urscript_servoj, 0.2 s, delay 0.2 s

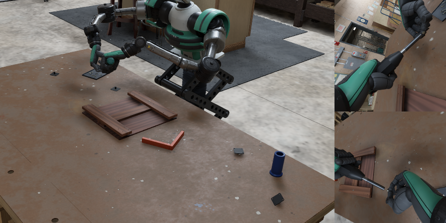R joints 95 44 -82 93 104 -56 77, 570 -12 862, -37 80 -46, 77 -1 -64, 0, tips 18 40 106, 19 52 107, 6 44 64, -10 42 57, -21 41 52. L joints 74 39 -48 99 51 -60 -14, 678 118 898, 49 12 -86, -56 80 -21, 0, tips 36 -65 102, 19 -35 73, 5 -33 72, -9 -28 70, -21 -28 68. Torso joints 139. Base. Camera 1719 1680 1714, -60 -65 -47, -75 65 5
servoj([1.6626, 0.7646, -1.4264, 1.6185, 1.8172, -0.9729, 1.3474]) # right
rq_move(255) # right
set_thumb([0.018, 0.040, 0.106]) # right
set_index([0.019, 0.052, 0.107]) # right
set_middle([0.006, 0.044, 0.064]) # right
set_ring([-0.010, 0.042, 0.057]) # right
set_little([-0.021, 0.041, 0.052]) # right
servoj([1.2917, 0.6858, -0.8314, 1.7269, 0.8838, -1.0465, -0.2529]) # left
rq_move(255) # left
set_thumb([0.036, -0.065, 0.102]) # left
set_index([0.019, -0.035, 0.073]) # left
set_middle([0.005, -0.033, 0.072]) # left
set_ring([-0.009, -0.028, 0.070]) # left
set_little([-0.021, -0.028, 0.068]) # left
set_torso([0.139])
set_base([0.000, 0.000, 0.0000])

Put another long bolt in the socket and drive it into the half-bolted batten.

servoj([1.7045, 0.7949, -1.4735, 1.7049, 1.6928, -0.9123, 1.4713]) # right
set_thumb([0.018, 0.042, 0.105]) # right
set_index([0.020, 0.049, 0.105]) # right
servoj([1.2934, 0.6853, -0.8301, 1.7263, 0.8892, -1.0509, -0.2521]) # left
set_thumb([0.034, -0.074, 0.097]) # left
set_index([0.021, -0.043, 0.053]) # left
set_middle([0.005, -0.042, 0.054]) # left
set_ring([-0.011, -0.041, 0.048]) # left
set_little([-0.022, -0.039, 0.047]) # left
set_base([0.000, 0.000, 0.0001])
